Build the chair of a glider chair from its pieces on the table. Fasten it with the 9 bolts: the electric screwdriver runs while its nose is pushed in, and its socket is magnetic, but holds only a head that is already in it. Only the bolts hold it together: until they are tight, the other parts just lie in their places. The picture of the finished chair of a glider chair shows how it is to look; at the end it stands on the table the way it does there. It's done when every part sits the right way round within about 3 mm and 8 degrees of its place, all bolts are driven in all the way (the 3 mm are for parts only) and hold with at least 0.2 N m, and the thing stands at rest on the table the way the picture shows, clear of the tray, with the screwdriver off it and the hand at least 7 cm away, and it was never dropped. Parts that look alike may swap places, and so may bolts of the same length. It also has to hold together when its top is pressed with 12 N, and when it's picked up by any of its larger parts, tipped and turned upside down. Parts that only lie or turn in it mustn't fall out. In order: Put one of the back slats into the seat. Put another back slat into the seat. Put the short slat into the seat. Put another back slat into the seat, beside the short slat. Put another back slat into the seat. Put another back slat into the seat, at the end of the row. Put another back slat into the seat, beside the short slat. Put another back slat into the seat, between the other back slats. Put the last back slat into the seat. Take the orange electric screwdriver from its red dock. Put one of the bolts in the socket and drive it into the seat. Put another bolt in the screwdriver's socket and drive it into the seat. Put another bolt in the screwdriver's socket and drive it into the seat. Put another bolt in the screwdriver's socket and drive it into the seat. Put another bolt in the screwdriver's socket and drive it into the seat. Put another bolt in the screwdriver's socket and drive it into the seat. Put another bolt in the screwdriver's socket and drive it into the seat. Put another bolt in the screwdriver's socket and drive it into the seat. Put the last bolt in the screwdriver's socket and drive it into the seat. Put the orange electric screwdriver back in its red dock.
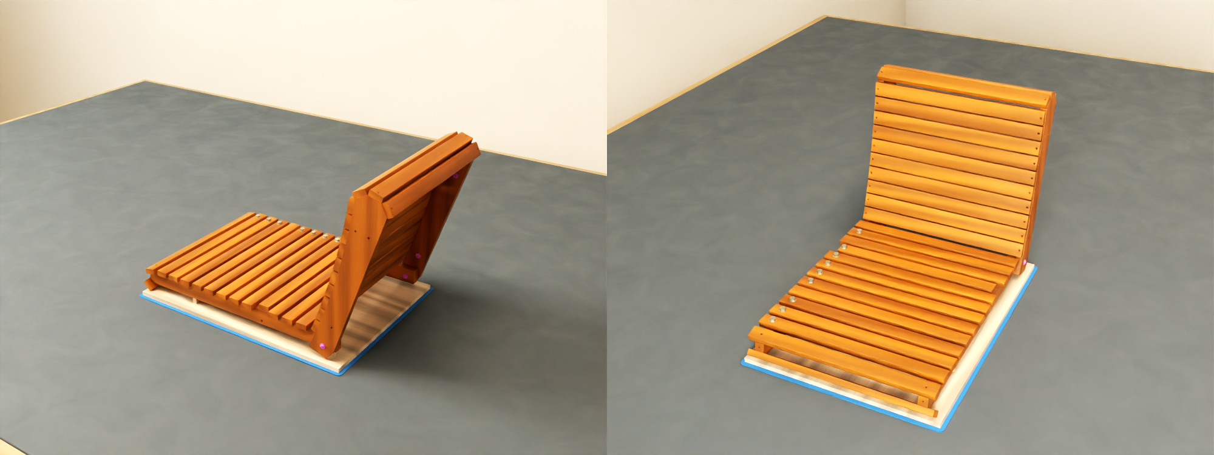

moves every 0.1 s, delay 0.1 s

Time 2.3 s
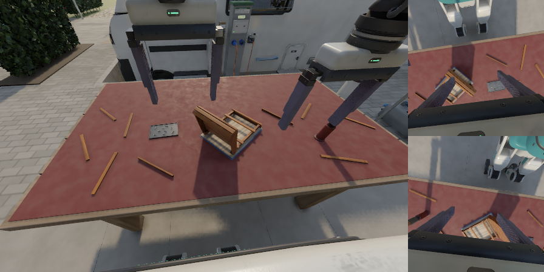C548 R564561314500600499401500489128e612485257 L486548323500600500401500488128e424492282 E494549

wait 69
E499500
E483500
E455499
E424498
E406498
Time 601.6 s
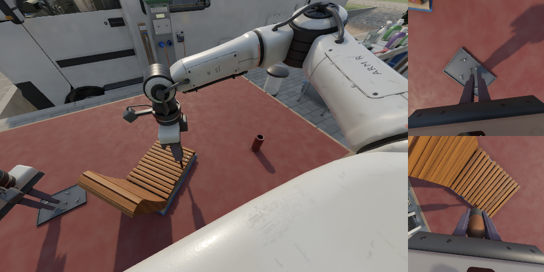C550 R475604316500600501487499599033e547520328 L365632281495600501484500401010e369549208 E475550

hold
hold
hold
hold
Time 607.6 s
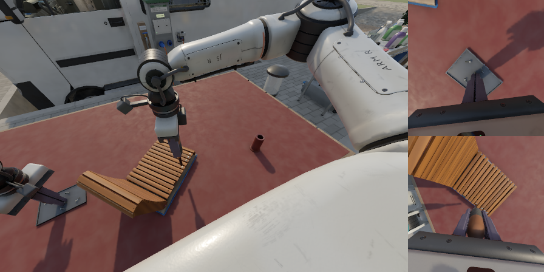C550 R475597316500600500487499599033e548517327 L367637285495600501488500401002e370551211 E475550

R506478500500507500500 L500488502
R508473501500509500500e510483496 L502482506
R510470502500510500500 L507478512
R510468501500511500500 L515474519
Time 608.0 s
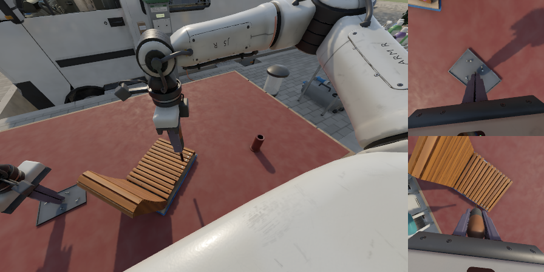C550 R478589316500600501497499600033e551512326 L367632286495600501488500401002e370550211 E475550

R510467501500511499500 L523473523
R510467501500511499500 L531474525
R510468501500511500500 L537476524
R511469501500511500500 L541477521500500499500
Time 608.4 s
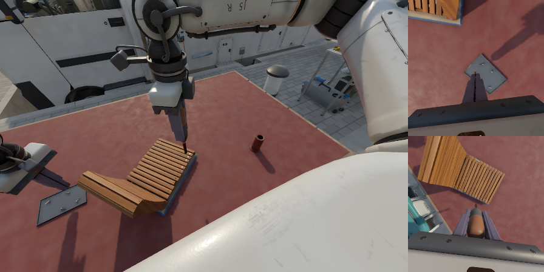C550 R482575317500600501514499599033e556505324 L376621295495600501488500401002e371548220 E475550

R511468501500510500500 L543478519501499498500
R511467501500510500500 L547480517503497494500
R511467501500511500500 L551481516506495489500
R510468501500511500500e508484491 L552482515508493485500
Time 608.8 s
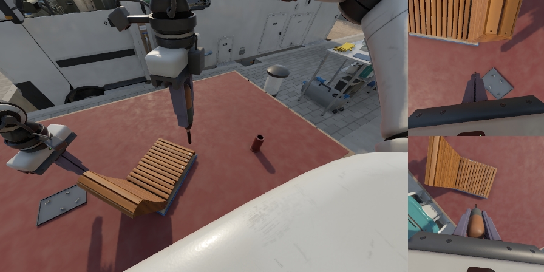C550 R488560317500600501531499595033e562499320 L398610305501600504491504400002e375546231 E475550

R510469501500510500500 L552483516508492482500
R510472501500510499500 L553483516508491479500
R510477501500509499500 L554484516509491478500e500508496
R508485501500506500500 L553484514509491478500
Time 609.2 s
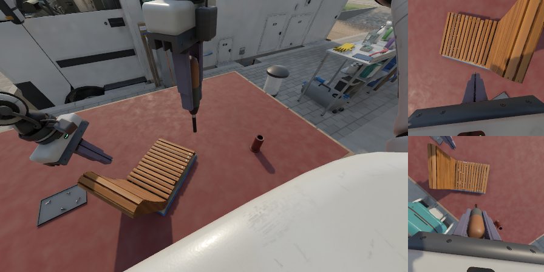C550 R492547318500600500546499589033e565494317 L421603312526595517507516402002e375549231 E475550

R507492501500504500500 L552483512508492478500
L552483511507492477500
R501500500500501500500 L553483510506493477500
R500501500 L554482508505493476500
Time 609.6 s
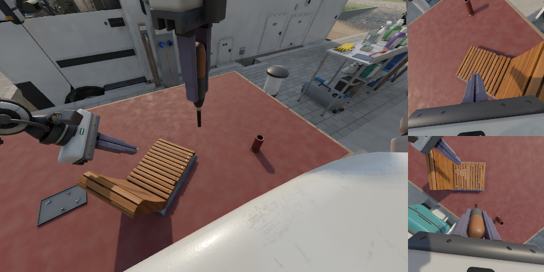C550 R494545318500600500550500587033e567493316 L441597316549582530523521405002e376554229 E475550

L554482506505493476500
L554483505505494476500
L553484505504495476500
L553483502504495476500
